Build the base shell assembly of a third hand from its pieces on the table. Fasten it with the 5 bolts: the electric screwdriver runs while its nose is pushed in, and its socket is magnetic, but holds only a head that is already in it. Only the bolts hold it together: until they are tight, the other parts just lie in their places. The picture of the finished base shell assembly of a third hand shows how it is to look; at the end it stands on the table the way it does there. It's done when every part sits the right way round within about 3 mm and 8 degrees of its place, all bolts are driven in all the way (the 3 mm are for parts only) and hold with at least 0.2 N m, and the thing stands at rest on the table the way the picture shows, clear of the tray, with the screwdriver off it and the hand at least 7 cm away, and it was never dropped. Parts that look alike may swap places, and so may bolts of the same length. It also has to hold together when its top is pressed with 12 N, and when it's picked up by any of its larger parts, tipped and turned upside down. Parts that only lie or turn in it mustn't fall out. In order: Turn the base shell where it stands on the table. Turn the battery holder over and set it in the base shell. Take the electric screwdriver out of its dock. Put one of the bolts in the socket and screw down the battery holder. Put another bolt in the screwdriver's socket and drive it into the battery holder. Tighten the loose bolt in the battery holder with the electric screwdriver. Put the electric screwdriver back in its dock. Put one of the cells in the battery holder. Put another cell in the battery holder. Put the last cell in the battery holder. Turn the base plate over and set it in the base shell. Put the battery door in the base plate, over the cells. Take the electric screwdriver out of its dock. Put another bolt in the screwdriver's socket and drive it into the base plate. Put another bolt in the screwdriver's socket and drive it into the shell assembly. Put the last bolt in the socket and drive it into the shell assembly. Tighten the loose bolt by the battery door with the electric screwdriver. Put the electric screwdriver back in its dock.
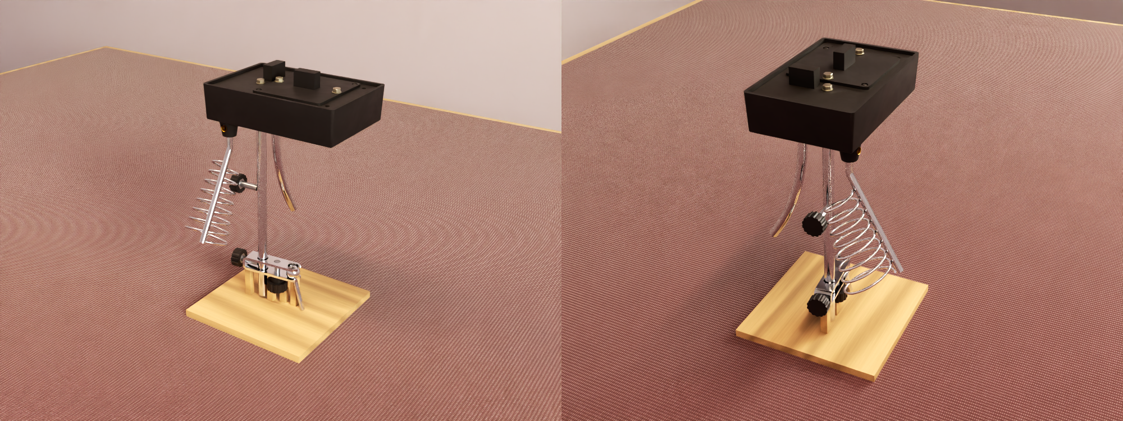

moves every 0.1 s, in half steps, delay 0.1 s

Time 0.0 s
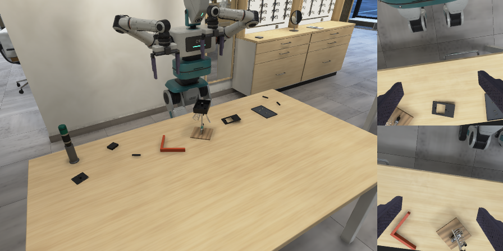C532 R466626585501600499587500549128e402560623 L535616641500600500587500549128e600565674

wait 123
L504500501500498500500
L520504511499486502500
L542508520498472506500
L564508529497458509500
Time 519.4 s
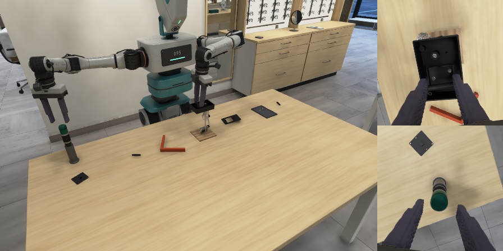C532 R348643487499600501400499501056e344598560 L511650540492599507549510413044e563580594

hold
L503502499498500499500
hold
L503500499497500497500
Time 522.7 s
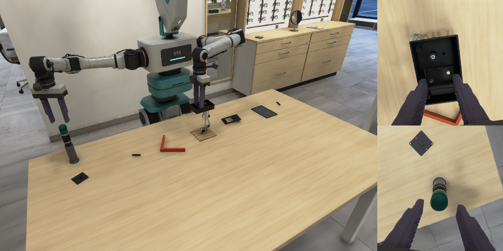C532 R348643487499600501400499501056e344598560 L511651539497600498549500413044e564578595

hold
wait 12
L500500500500500500504
hold
hold
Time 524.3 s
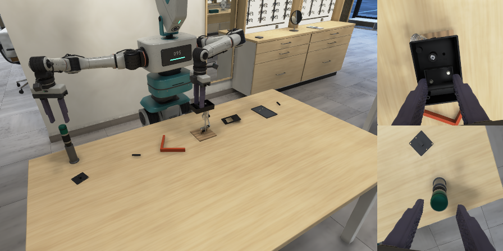C532 R348643487499600501400499501056e344598560 L511651539497600498549500413044e564578595

hold
hold
hold
hold
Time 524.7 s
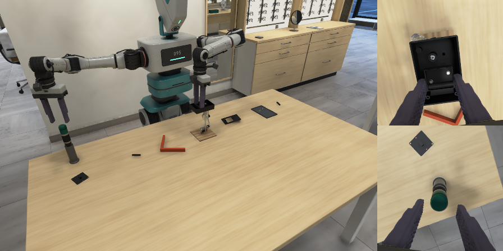C532 R348643487499600501400499501056e344598560 L511651539497600498549500413048e564578595

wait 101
R506498500 L500494500
R524496504e499490504 L500480500
R548494507e498480506 L508468507
R568494510e501472504 L529470520500502500500e525490527
R583496510e504474499 L553484536500504500500
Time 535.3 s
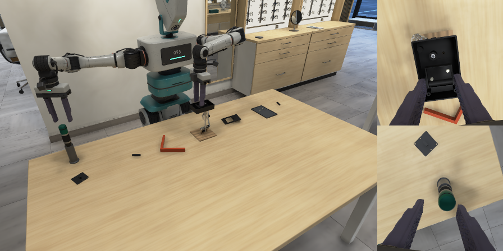C532 R356642488499600500400499501056e344594561 L512646540497600498549499413048e566575598

R591500511 L576498550500506500500
R593504512501500498503 L588506558500506500504
R590514515 L588514558501506498500
R586524514 L587516556503506499500e553510576
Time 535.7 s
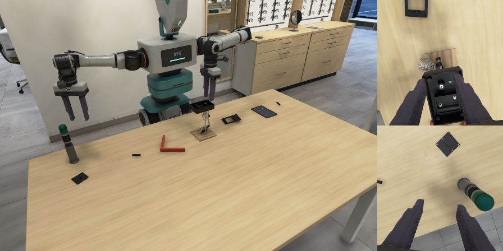C532 R373642490498600500400498501056e345593558 L527646550497600497546499411048e577577610

R582534508 L587516556503506499500
R575544503501502498495 L589516557501506498500
R570554506 L589516555503508499500
R565562507 L588518552503508499500
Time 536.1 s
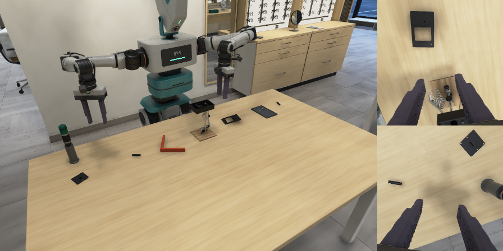C532 R393651492499600501400499502059e348594551 L549650564497600497541499409052e590582633

R561568507498500499505 L589520557501506498500
R559572505 L586522560501506498503
R558578502 L585524562501506498500e510520583
R556582502 L588524560503506499500
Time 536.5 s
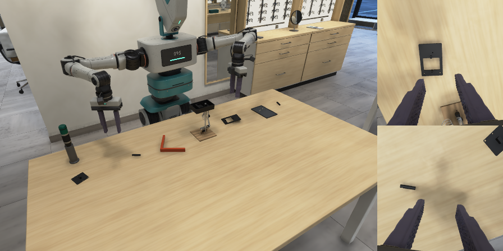C532 R405664494498600500400498502054e351596546 L566654575498600498536499407052e593587647

R558580502 L589524561503506499497
R558576504500500500503 L589528561501506498500
R553574505 L589532555501506498500
R545568504 L586536552501506498500
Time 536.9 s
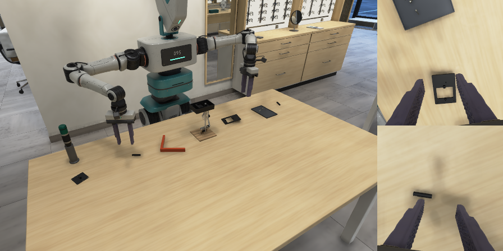C532 R419684495498600501400498502054e359605534 L588661590498600498531499405055e593593668

R533550502499502497500 L582538552501506498500
R522528503499502497496 L577540553501506498500
R510512501 L579540553501506498500
L581542556501506498500
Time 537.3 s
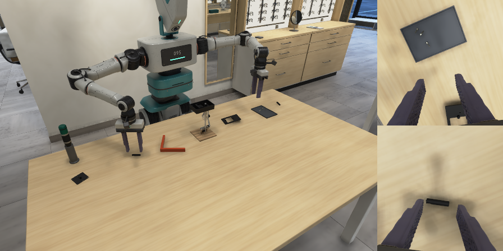C532 R426694496499600500400499503056e363608531 L606669602498600499526499404052e591598677

L582544557501506498500
L583544555501506498500
L582544552501508498500
L584542553501508498504
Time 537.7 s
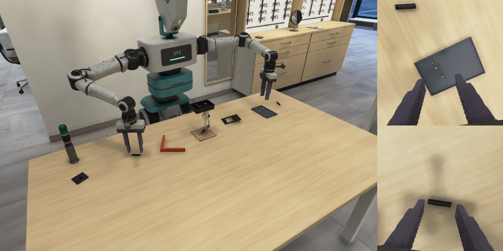C532 R426694495499600500400499503053e362608531 L622678613498600499522500403052e590600680

L585540555499506497500e502500492
L584540557499506496500
L579540553501506496500
L568536548501506498497
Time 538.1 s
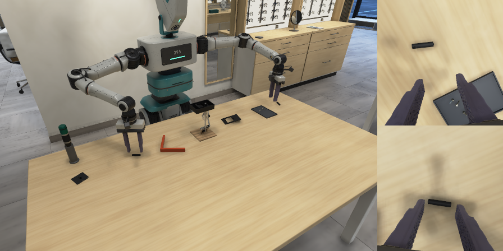C532 R426694495499600500400499503053e363607531 L643688627499600500516500401056e591601677

R500500500 L553526532
L535516520501502498500
L516508508
hold
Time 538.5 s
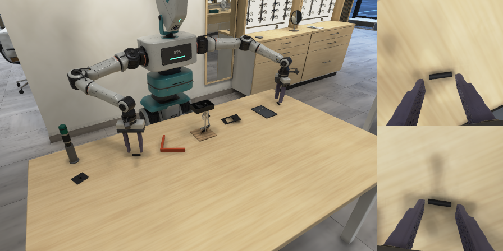C532 R426694495499600500400499503053e363607531 L653693633499600500514500401053e593603672

hold
hold
hold
hold
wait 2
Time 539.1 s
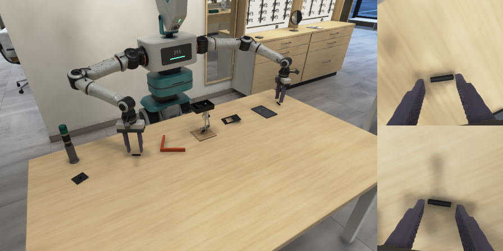C532 R426694495499600500400499503053e363607531 L653694633500600500514500401053e592603673

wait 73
R500500500500494500500
R500500500504478501500
R500500500506458500500
R503502499509434497500
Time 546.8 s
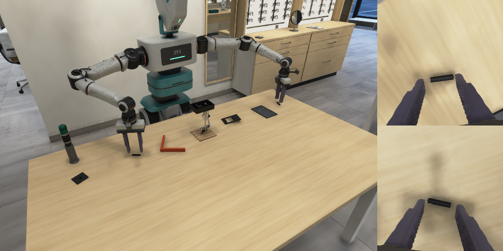C532 R426694495499600503401499486053e363608531 L653694633500600500514500401053e592603673

R503502499512418496500
R503502499513410494500
R501502498512408489500
R501502498513408487500
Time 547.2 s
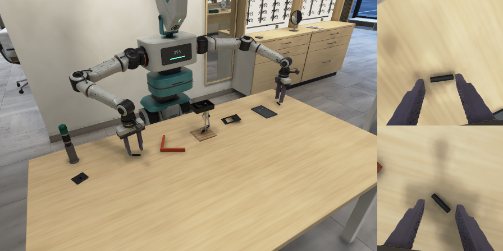C532 R428695495499599510425506434053e365610529 L653694633500600500514500401053e592603673

R501504498513408487500
R503504499512408483500
R501502498513408481500
R499502497511410478500
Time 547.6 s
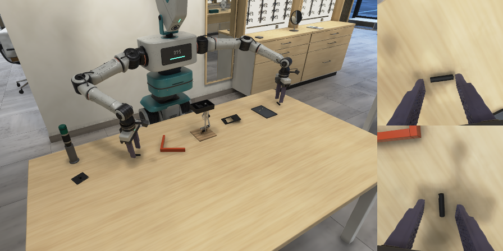C532 R429695495500598520486520403053e368612527 L653694633500600500514500401053e592603673

R499502497512410477500
R500502500513410475500
R502502501511410472500e516504489
R500502500510412470500
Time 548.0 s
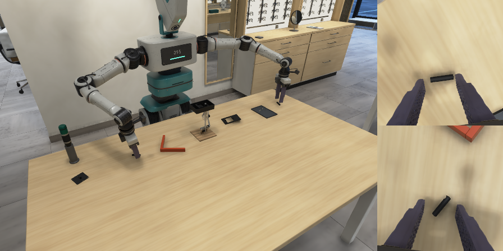C532 R429696496501595531562524425053e373614524 L653694633500600500514500401053e592603673

R499502497511414468500
R501502498513416466500
R501502498511424468500
R500502500506442475500
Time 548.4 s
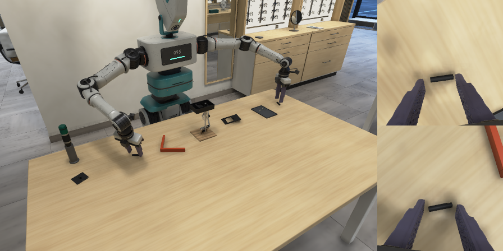C532 R429696497502592540597507478053e377617522 L653694633500600500514500401053e592603673

R498500499504460482500
R501500498503480491500
hold
R500500500
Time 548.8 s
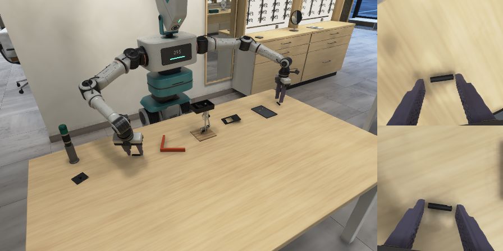C532 R429696497502590543600499497053e378618521 L653694633500600500514500401053e592603673

hold
hold
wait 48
R499506502
R500516506
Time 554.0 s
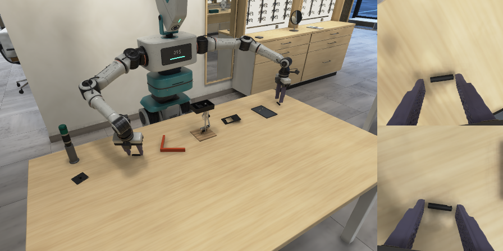C532 R429696497502590543600499496053e378618521 L653694633500600500514500401053e592603673

R500520506499498502500
R501518503
R500512500
hold
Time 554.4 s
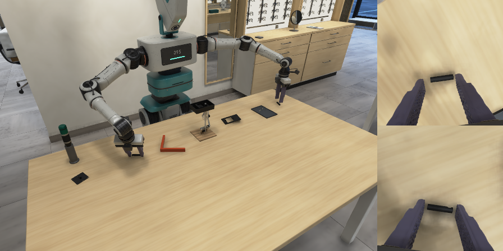C532 R429699498501591542600500497053e379619521 L653694633500600500514500401053e592603673

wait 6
R500504500
R500502500500500500495
hold
R499500502
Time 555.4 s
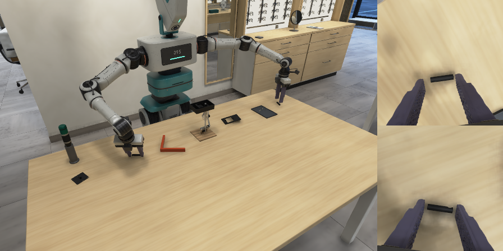C532 R429699498502590543600499497053e378619521 L653694633500600500514500401053e592603673

hold
hold
R500500500500500500494
hold
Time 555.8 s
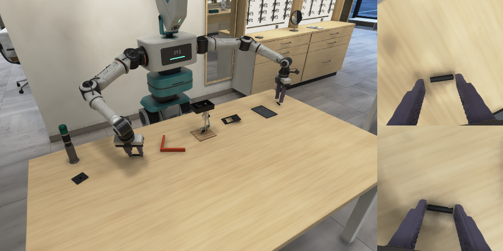C532 R429699498502591542600499497043e378619521 L653694633500600500514500401053e592603673

hold
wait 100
R503488499499502502500
R505468497
R519450500499504502500
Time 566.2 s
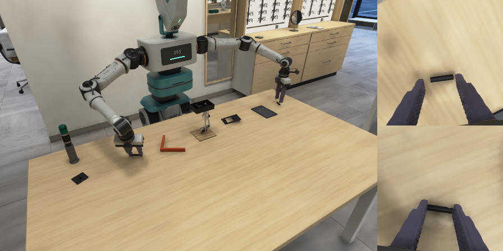C532 R429698498501591542600500497043e378618521 L653694633500600500514500401053e592603673

R536442506499508502500
R558438511497514503500
R575434514497518503500
R583434517499518504500
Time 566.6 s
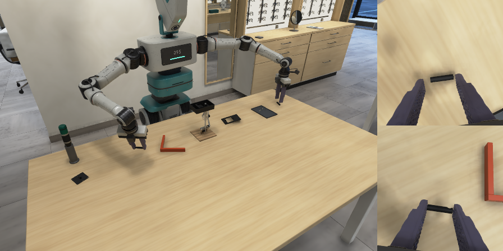C532 R437686499503591540600501490043e379616520 L653693633500600500514500401053e592603673

R585436517498518506500
R583440517496518507500e545486477
R581444516496520507500
R581444516496522505500 L500500500
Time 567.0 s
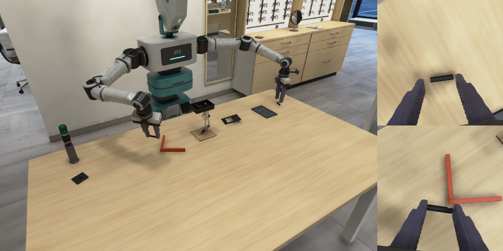C532 R456671502504593537597505476043e388614515 L653693633500600500514500401053e592603673

R582444519496522507500
R583446523493522508500
R587448524491522508500e565468481
R587450529491524508500
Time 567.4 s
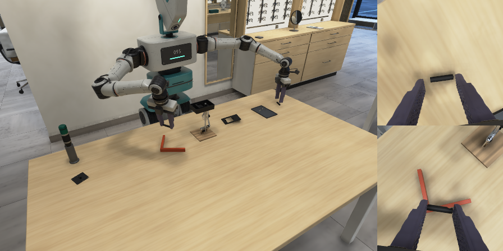C532 R474659506505595532591509460043e401611510 L653693633500600500514500401053e593603672

R586450533491526508500e569458489
R586456534489526507500e570446493
R584460534487528508500 Le499502504
R586468534484530510500e582462506
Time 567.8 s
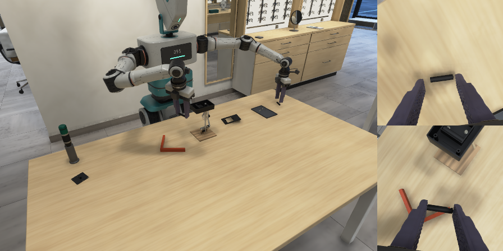C532 R493648512504597524581511443043e417601508 L653693633500600500514500401053e593602672

R585474536482534509500
R582482538479536506500
R576498538477536505500
R563502533482530504500
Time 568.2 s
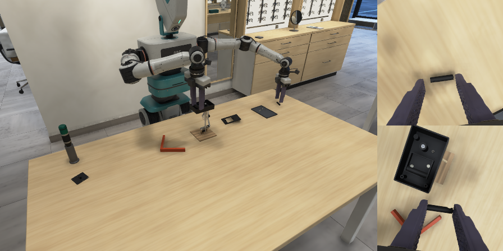C532 R512643520501600510563507423043e436593510 L653693633500600500514500401053e592603673

R544504525487522502500
R525502514492512499500
hold
hold
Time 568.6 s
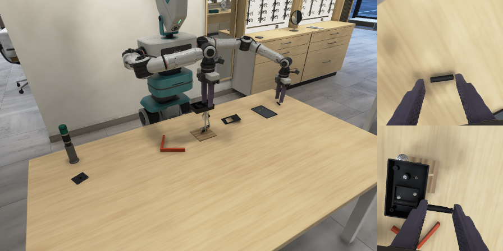C532 R522644525499600499549499413043e448590515 L653693633500600500514500401053e592603673

hold
hold
hold
hold
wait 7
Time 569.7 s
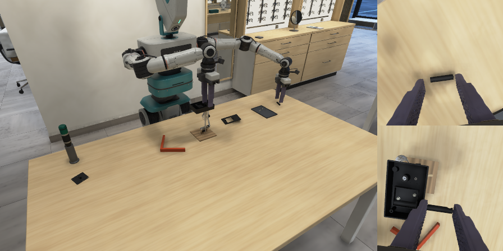C532 R523643525500600499549499413043e448590514 L653693633500600500514500401053e592603673

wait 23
R492504510498500499500
R482508528494500500500
R474510542490500499500
R471512549490500499500
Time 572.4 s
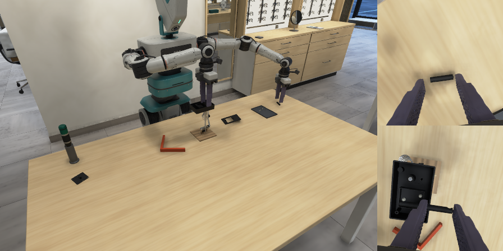C532 R520645529500600495549496413043e446590514 L653693633500600500514500401053e592603673

R472514546492500499500
R477514537492500499500
R486516525
R491516514
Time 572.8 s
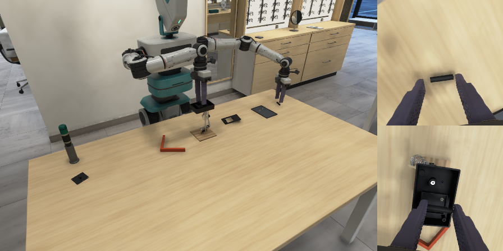C532 R515648539502599488549489414043e444590513 L653693633500600500514500401053e592603673

R496512505500500500500
hold
hold
hold
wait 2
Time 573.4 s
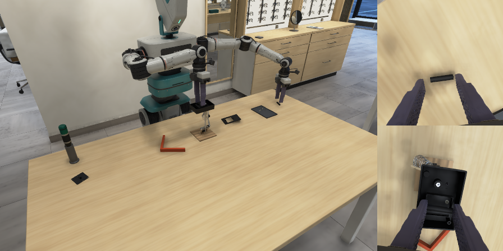C532 R514650540502599488549489414043e444591513 L653693633500600500514500401053e592603673

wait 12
R502504501
R501508503
R499506504
R497502503
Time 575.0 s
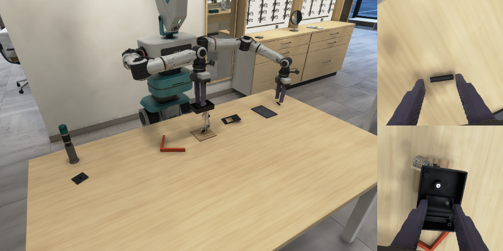C532 R514651540502599488549489414043e445591513 L653693633500600500514500401053e592603673

R497502501
R499502502502500501500
R499502502504500501500
R500500500505500504500
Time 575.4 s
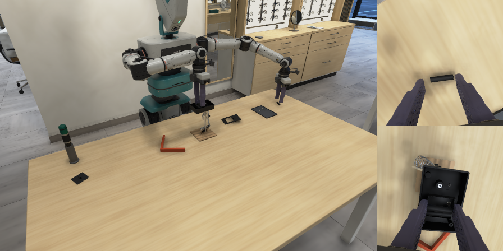C532 R514651540501599489549490413043e444592513 L653693633500600500514500401053e592603673

R500500500505500504500
hold
R499500502504500501500
R499500502506500502500
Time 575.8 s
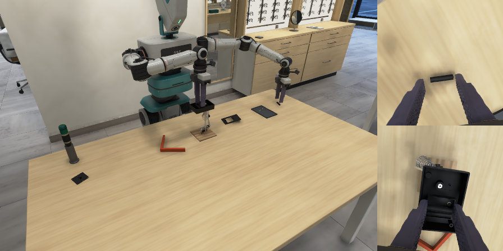C532 R514651540499600492549493413043e445592513 L653693633500600500514500401053e592603673

hold
R500500500503500503500
R500502500503500503500
R502502501504500501500
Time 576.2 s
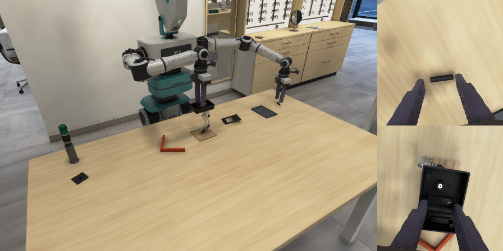C532 R514651541498600495549497413043e445593513 L653693633500600500514500401053e592603673

R502506501504500501500
R500508500
hold
hold
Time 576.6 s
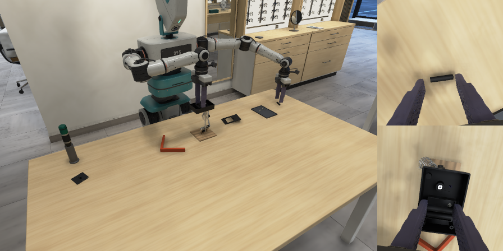C532 R514652541497600497549499413043e445593513 L653693633500600500514500401053e592603673

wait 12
R498502499
R498500499
hold
R499500497
hold
R498500499
hold
hold
hold
hold
hold
hold
hold
hold
hold
hold
R500500500500500500503
hold
hold
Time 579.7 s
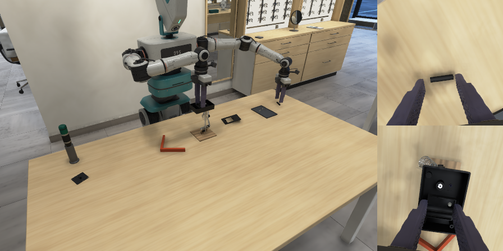C532 R514652540497600497549499413043e445593513 L653693633500600500514500401053e592603673

hold
hold
hold
hold
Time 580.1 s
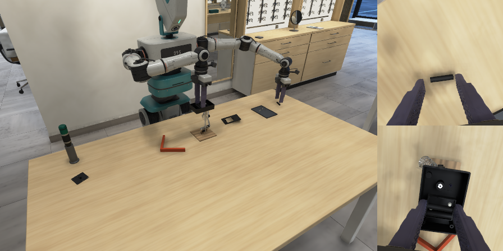C532 R514652540497600497549499413046e445593513 L653693633500600500514500401053e592603673

hold
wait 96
R501490498 L501498498
R499476497 L501498496
R485470493501500498500 L499498496
